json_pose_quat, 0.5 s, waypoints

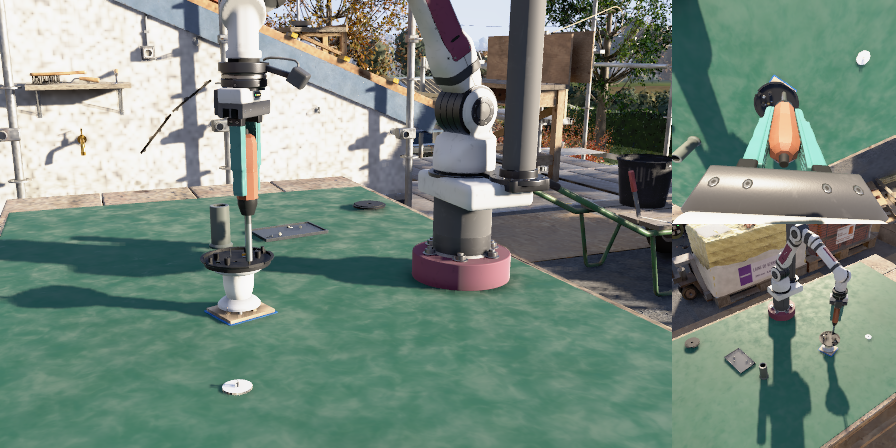R 393 67 203, 1 -1 -100, 67 74 0, 29. Camera 615 1044 391, -33 -91 -24, -94 34 -1
{"arm": {"position": [0.393, 0.067, 0.203], "rotation": [0.006, 0.359, 0.933, -0.004], "gripper": 0.029}}

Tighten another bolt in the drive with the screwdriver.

{"arm": {"position": [0.392, 0.068, 0.198], "rotation": [0.014, 0.359, 0.933, -0.009], "gripper": 0.000}}
